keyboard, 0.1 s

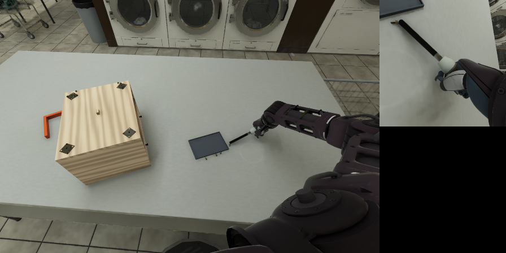R 310 635 448, 36 91 -23, -31 34 89, 0, tips 29 53 86, 16 30 59, 5 29 59, -7 26 55, -18 25 53. Base. Head -26 51. Camera 649, 0 78 62, 100 0 0

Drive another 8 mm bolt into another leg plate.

> s1
